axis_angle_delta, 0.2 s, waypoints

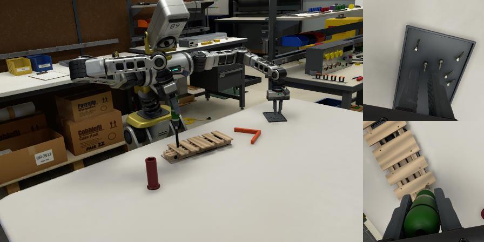R 374 -187 984, 11 24 -97, 91 -42 0, 31. L 368 495 793, 0 0 -100, -64 -77 0, 14. Base. Camera 1396 -961 1398, -74 58 -34, 63 77 -7

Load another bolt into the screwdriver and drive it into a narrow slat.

right position: 0.3 0.3 -0.3; rotation: 0.93 0.29 0.23 0.1; gripper: 2.1
left position: -0.1 0.1 -1.1; rotation: -0.05 -0.05 -1.00 2.6
base: 0.0 0.0 0.0
